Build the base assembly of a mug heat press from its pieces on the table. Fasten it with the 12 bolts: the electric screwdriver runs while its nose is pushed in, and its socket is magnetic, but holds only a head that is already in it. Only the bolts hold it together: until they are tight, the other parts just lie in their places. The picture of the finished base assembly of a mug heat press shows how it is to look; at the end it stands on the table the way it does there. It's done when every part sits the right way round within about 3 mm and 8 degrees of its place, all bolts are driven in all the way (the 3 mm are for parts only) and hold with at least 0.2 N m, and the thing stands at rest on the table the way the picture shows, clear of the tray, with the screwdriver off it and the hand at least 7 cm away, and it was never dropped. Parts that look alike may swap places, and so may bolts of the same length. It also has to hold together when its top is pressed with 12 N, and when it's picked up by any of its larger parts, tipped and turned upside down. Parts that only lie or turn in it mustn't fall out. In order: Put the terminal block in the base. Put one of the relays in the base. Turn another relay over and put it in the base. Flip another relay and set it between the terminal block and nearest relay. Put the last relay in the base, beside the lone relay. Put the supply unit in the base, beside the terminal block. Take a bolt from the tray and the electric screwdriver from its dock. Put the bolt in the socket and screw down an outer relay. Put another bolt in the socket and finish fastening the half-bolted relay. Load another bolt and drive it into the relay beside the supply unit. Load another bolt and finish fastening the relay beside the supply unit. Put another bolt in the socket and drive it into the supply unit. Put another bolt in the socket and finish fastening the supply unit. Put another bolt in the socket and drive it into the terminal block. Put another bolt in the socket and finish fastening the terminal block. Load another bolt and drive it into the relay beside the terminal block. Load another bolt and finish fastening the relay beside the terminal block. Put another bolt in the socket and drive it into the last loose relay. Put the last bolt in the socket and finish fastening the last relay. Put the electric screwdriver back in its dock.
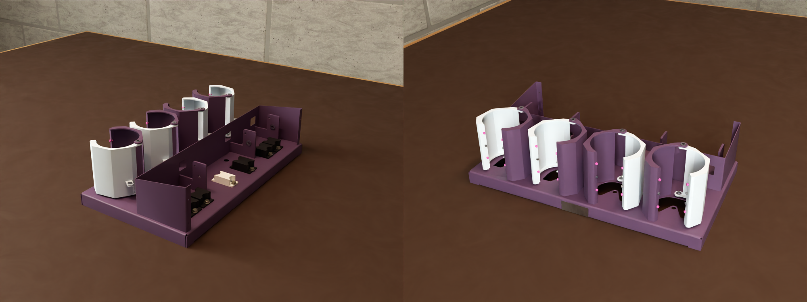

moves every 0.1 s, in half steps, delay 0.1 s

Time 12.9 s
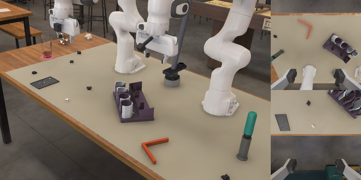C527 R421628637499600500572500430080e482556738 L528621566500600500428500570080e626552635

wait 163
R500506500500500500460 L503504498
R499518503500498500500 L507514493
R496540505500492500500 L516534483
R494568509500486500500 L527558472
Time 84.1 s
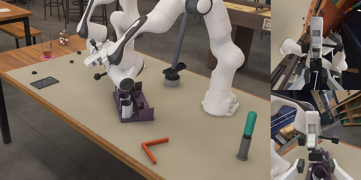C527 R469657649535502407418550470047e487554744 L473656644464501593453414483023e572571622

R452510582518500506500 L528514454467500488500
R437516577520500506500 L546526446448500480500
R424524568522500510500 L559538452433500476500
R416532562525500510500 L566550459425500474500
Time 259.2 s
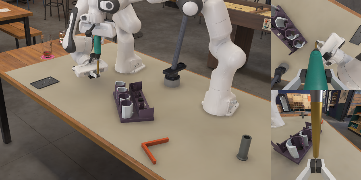C527 R458688663557521421419499442002e459565733 L458639663500600500407500538036e572570630

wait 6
L500498500500506500500
L500498500500528500500
L500498500500548500500
L500498500500554500500
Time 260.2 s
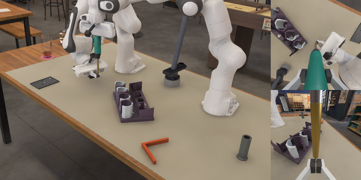C527 R458688663557521421419499442002e459565733 L458639663500600500414500551036e572570629

L500498500500554500500
L500500500500554500500
L500500500500554500500
L500500500500554500500
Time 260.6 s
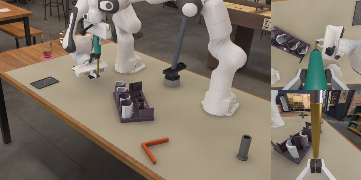C527 R458688663557521421419499442002e459565733 L458639663500600500437500578036e572570629

L498500501500554500500
L498500501500554500500
L500500500500554500500
R500498500 L499500498500556500500
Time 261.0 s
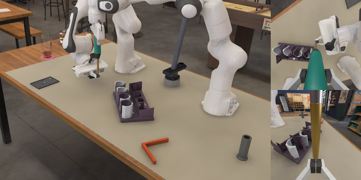C527 R458688663557522421419500442002e459565733 L458639664500600500479500598036e571571627

L500500500500548500500
L500500500500526500500
L500502500
L500502500
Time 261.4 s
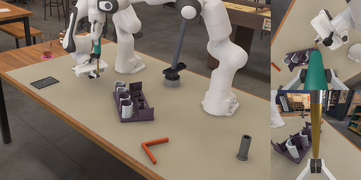C527 R458688663557522421419500442002e459565733 L458639664500600500507500600036e571571626

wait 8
L500500500
L500498500
L500498500500480500500
L500498500500458500500
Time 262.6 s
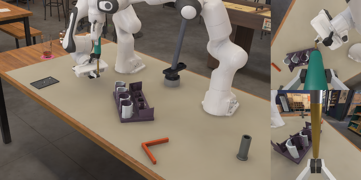C527 R458688663557521421419499442002e459565733 L458639664500600500505500600036e571571626

L498498501500446500500
L500498500500444500500
L500498500500444500500
L500500500500446500500
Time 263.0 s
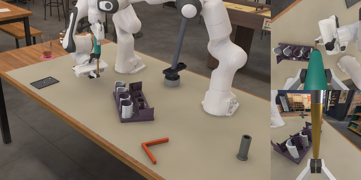C527 R458688663557521421419499442002e459565733 L458639663500600500465500594036e571571628

L500500500500446500500
L501500502500446500500
L500500500500444500500
L501500502500446500500
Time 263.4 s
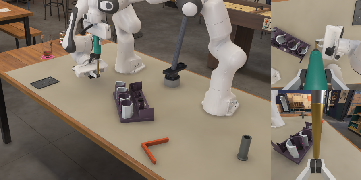C527 R458688663557522421419499442002e459565733 L457639663500600500430500571036e572570629

L500500500500446500500
L500500500500448500500
L500502500500466500500
hold
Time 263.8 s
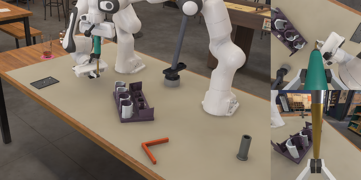C527 R458688663557522421419499442001e459565733 L457639663500600500407500538036e572570631

hold
L501502502500500500500
hold
hold
hold
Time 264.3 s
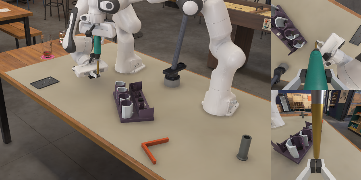C527 R458688663557522421419499442002e459565733 L458639664500600500407500537036e572570631

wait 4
L500498500
L502490499
L502480499
L501468497
L499468498
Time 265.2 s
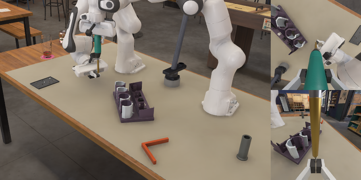C527 R458688663557521421419499442002e459565733 L458637663500600500407500537036e573570631

R500502500
hold
hold
hold
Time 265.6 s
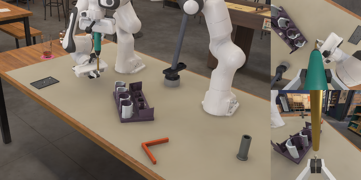C527 R458688663557521421419499442002e459565733 L458634663500600500407500537036e573569631

L500496500500502500500
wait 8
L500498500
L500504500
L498514501
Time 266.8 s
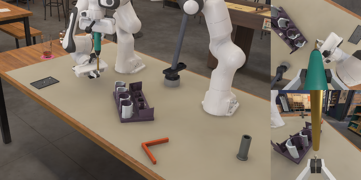C527 R458688663557521421419499442002e459565733 L458634663500600500408500538036e573569631

L499518503
L501514502
R500498500 L500506500
L500504500
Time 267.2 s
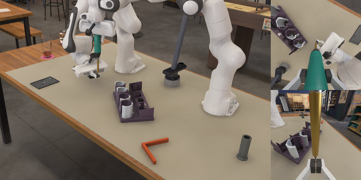C527 R458688663557521421419499442002e459565733 L458638663500600500408500538036e573570631

L500504500
L500504500
hold
L502500499
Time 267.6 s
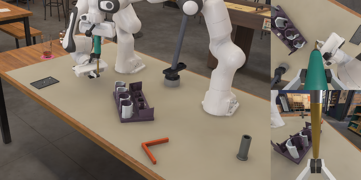C527 R458688663557521421419499442002e459565733 L458639663500600500408500538036e572570631

hold
R500500500
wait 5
L500498500500514500500
L500500500500536500500
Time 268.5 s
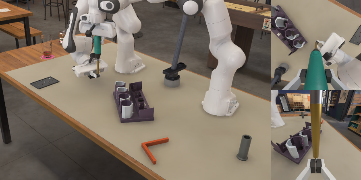C527 R458688663557521421419499442002e459565733 L458639663500600500408500538036e573570631

L500500500500552500500
L500500500500556500500
L500500500502554499500
L500500500500554500500
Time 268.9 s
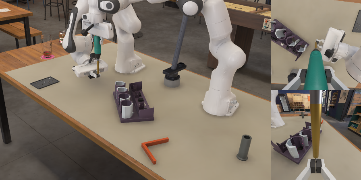C527 R458688663557521421419499442002e459565733 L458639663500600500426500567036e572570630

L500500500500556500500
L500500500500556500500
L500500500502554499500
L500500500500554500500
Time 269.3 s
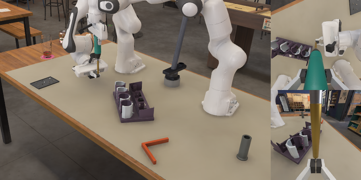C527 R458688663557522421419500442002e459565733 L458639663500600500459500591036e572570629

L500500500500554500500
L500502500500554500500
L500502500500540500500
L500502500500518500500
